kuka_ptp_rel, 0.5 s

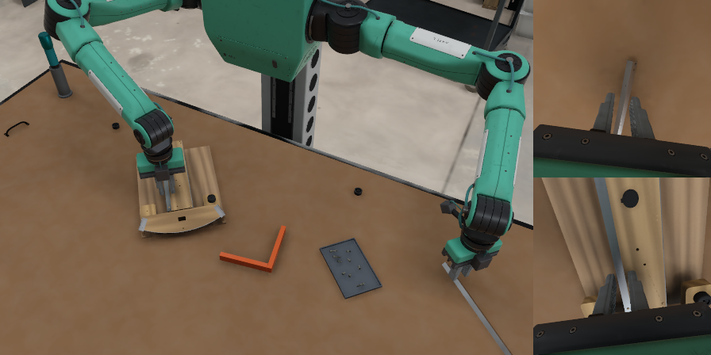R joints 101 15 -116 93 -80 67 33, 576 -15 62, 0 -1 -100, -65 76 0, 17. L joints 75 89 -88 81 -88 76 -140, 459 720 41, 0 0 -100, -74 68 0, 22. Torso joints 548. Base. Camera 1224 630 1034, -60 -33 -73, -47 88 0

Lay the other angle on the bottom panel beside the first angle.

R: PTP_REL {A1 0.82, A2 0.20, A3 0.65, A4 0.18, A5 0.75, A6 0.87, A7 -0.20}
